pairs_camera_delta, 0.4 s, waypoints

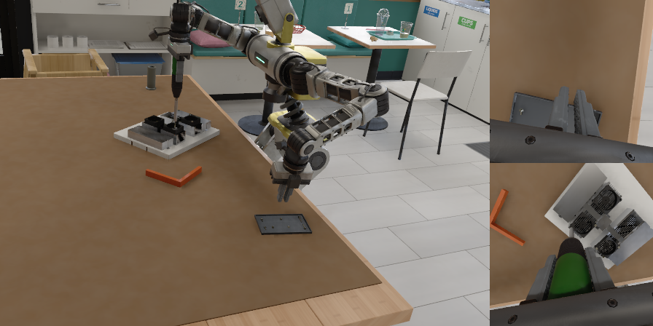R -228 -293 1775, -11 89 44, -38 -45 81, 37. L 113 101 1562, -19 75 63, 97 3 26, 10. Base. Camera 818, 11 -89 -44

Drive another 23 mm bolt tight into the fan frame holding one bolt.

R: position x=+0 y=-1 z=-1 grip=-37 | L: position x=+51 y=+40 z=-48 rotation rx=-13.6 ry=+2.7 rz=-4.2 grip=+1 | base forward=+0 left=+0 turn_left=+0.0
